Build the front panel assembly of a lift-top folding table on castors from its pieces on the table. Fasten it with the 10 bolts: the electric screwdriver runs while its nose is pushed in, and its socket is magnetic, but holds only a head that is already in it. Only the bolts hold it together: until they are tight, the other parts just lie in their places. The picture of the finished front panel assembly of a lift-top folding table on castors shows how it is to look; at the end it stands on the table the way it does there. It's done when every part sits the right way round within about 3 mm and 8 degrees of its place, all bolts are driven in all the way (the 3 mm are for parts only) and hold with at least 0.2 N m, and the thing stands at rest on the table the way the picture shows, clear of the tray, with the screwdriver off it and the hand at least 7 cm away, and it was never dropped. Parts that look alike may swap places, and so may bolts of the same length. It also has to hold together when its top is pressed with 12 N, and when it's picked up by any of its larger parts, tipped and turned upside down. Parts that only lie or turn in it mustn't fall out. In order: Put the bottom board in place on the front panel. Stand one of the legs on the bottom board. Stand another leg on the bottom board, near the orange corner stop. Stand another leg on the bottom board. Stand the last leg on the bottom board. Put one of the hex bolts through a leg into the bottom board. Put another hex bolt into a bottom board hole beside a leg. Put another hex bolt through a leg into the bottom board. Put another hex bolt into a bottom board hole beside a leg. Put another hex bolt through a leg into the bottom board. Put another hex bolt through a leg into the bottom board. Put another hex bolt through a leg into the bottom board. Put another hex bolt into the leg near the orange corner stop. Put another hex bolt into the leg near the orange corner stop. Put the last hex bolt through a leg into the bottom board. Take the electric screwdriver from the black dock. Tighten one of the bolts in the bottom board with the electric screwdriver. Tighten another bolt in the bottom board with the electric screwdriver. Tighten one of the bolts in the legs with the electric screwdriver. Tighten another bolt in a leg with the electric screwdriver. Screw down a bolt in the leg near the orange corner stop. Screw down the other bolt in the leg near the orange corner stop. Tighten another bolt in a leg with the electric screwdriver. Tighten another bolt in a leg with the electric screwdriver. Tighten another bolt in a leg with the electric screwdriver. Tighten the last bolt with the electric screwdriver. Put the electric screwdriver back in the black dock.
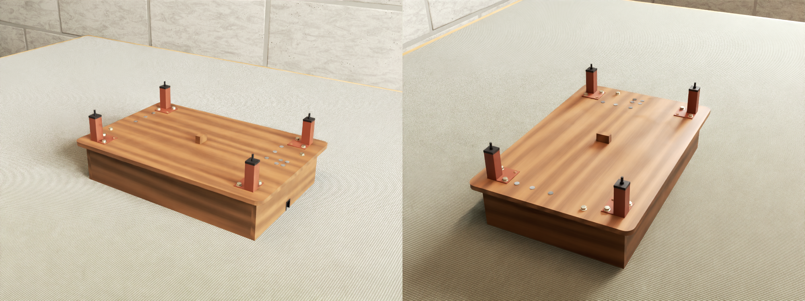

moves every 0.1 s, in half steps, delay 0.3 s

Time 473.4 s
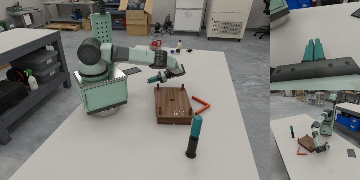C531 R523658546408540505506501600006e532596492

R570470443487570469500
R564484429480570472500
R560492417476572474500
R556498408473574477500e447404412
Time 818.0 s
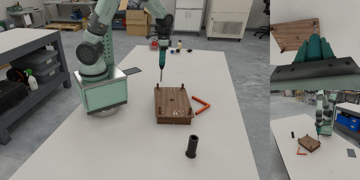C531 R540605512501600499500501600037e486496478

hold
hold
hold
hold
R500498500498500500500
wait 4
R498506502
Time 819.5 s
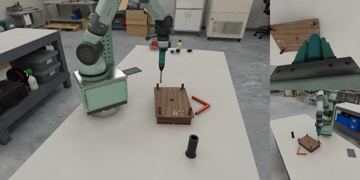C531 R540610512501600499500501600037e489497479

R500512500500500500500
R500506500
R500502500
R500500500
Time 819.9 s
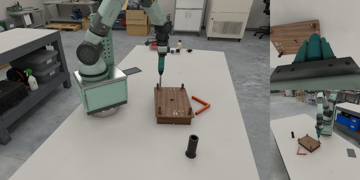C531 R539616512501600498501502600037e492500480

R500500500
hold
hold
hold
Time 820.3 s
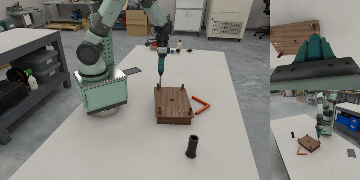C531 R540617512501600498500502600037e493500480

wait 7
R500504500
R500508500
R500512500
R500512498
R500510498
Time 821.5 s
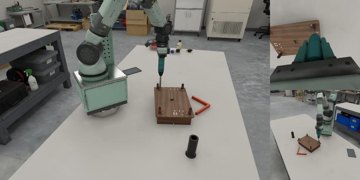C531 R540617513501600498500502600037e493500480

hold
R500508498
hold
R500508498
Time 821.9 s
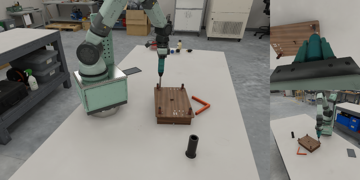C531 R540618513501600499500501600036e494501480

R500510498
hold
hold
R498510498
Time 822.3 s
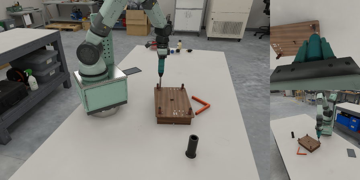C531 R540619513500600499500501600037e495501480

hold
hold
R500510498
hold
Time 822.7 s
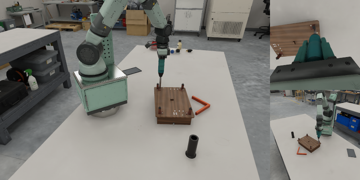C531 R540619513501600499500501600037e495501480

hold
R498512498
hold
R498510498
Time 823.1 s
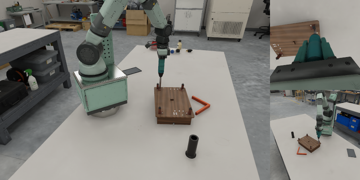C531 R540619513500600499500501600037e495501480

hold
hold
R500510498
hold
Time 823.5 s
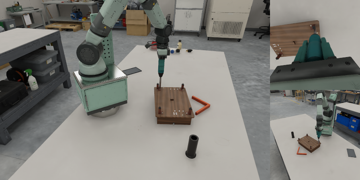C531 R540619513501600499500501600037e495501480

hold
R498512498
hold
R498510498
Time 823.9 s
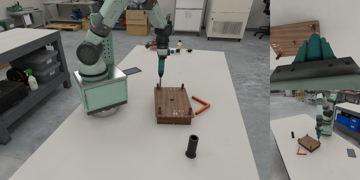C531 R540620513500600499500501600037e495501480

hold
hold
R500510498
hold
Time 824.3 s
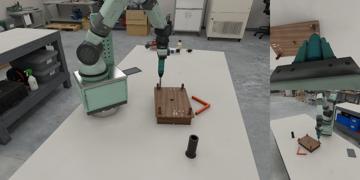C531 R540620513501600499500501600037e495501480

R498512498
hold
R498510498
hold
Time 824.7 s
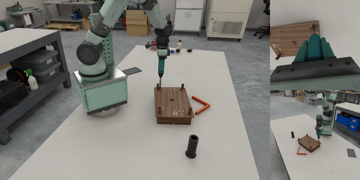C531 R540620513500600499500501600037e495501480

R500510498
hold
hold
R498512498
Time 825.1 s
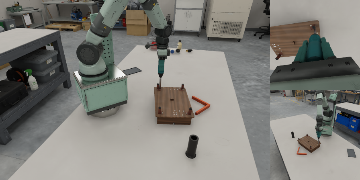C531 R540620513500600499500501600037e495501480

hold
hold
R500510498
hold
